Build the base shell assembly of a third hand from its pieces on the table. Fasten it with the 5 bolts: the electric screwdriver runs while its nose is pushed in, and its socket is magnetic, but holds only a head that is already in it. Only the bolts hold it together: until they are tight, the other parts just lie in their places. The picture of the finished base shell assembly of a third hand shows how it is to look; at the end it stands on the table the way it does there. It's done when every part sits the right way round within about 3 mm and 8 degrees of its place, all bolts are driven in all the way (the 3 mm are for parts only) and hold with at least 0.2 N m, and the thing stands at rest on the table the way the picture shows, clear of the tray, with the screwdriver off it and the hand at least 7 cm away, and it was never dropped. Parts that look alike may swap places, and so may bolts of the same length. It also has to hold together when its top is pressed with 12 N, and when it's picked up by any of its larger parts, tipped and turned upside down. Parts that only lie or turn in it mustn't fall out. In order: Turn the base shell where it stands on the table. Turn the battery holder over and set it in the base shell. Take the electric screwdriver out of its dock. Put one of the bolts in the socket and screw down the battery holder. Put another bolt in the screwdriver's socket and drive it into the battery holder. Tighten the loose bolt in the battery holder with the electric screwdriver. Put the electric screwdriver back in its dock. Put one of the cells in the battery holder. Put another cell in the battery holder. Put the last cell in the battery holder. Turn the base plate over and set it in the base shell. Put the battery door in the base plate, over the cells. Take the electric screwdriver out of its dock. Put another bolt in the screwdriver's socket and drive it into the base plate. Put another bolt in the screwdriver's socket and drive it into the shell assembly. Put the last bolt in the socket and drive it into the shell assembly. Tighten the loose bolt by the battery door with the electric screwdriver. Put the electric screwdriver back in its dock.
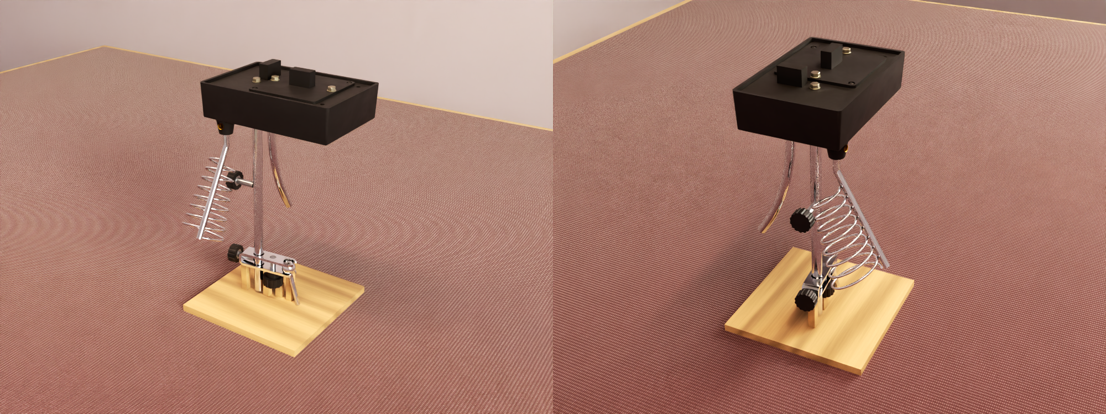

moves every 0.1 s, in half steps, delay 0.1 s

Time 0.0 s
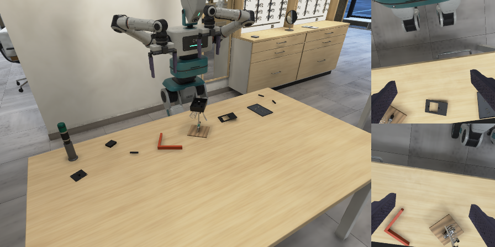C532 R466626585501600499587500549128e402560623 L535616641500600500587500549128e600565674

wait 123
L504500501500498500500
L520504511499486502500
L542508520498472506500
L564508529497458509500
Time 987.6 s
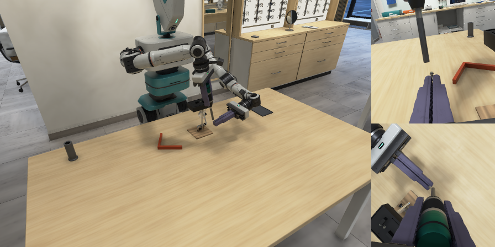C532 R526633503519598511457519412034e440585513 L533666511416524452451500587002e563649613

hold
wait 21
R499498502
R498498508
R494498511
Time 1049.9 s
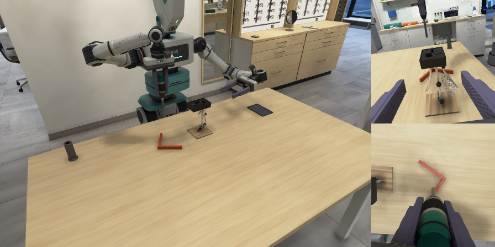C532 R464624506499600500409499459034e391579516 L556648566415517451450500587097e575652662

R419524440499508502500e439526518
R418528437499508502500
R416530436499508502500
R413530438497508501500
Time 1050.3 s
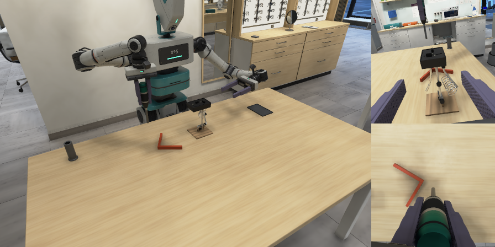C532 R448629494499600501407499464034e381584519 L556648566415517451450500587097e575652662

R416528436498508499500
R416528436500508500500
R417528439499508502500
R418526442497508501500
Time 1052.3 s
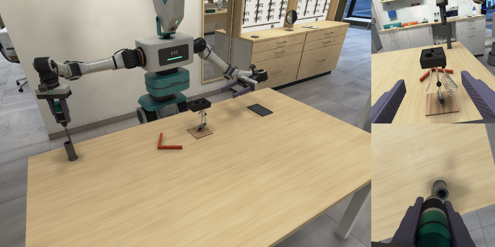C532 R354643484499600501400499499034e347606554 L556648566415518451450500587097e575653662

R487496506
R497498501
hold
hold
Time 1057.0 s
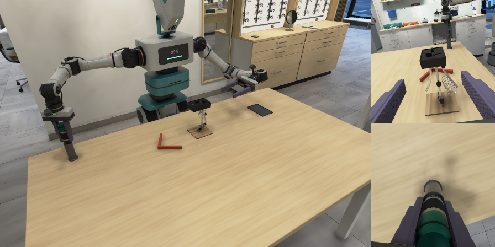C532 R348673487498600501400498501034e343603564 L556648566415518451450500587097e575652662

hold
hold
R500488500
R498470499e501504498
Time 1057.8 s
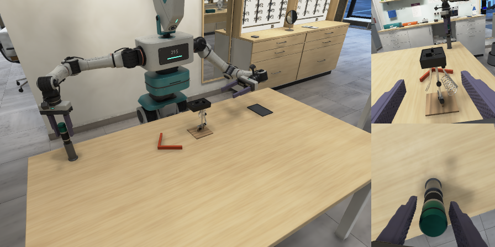C532 R349663487499600500400499501056e343603563 L556648566415518451450500587097e575652662

R500428500
R499432497
R501444498e504478487
R500460500 Le499504497
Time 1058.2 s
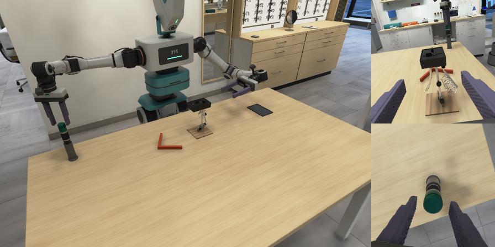C532 R349647487499600501400499501056e344601560 L556648566415517451450500587097e575652662

R498480499e501484498
Le502508501
R500498500e499488504
Le502508501
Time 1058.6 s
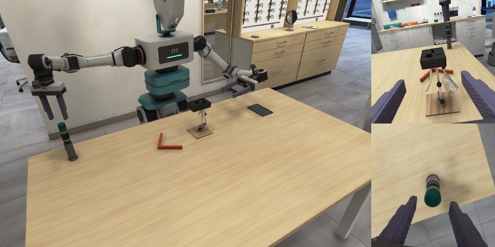C532 R348642487499600501400499501056e345599559 L556649567415518451450500587097e574652661

Re499492504
Le502508501
Re499492504
Le500506500
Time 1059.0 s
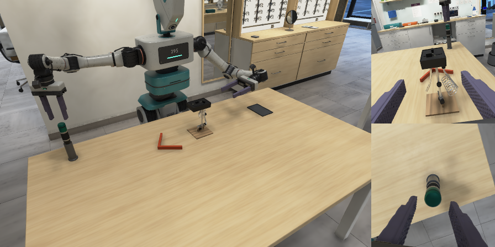C532 R349641487499600501400499501056e345599559 L556648566415518451450500587097e574652661

Re499492502
hold
hold
hold
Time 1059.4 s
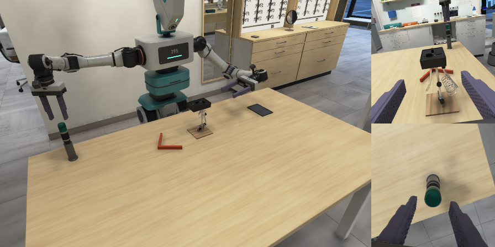C532 R349641487499600501400499501056e345597559 L556648566415518451450500587097e574652661

hold
hold
hold
hold
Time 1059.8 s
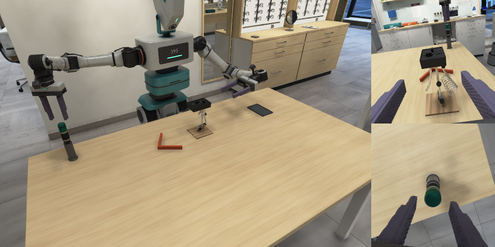C532 R349641487499600501400499501056e345597559 L556648566415517451450500587097e574652661

hold
hold
hold
hold
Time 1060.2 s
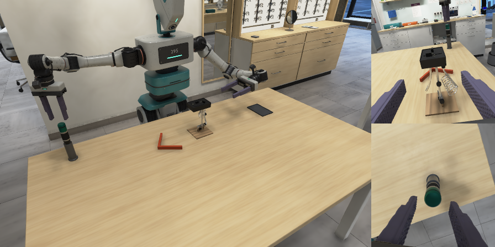C532 R349641487499600501400499501056e345597559 L556648566415518451450500587097e574652661

done
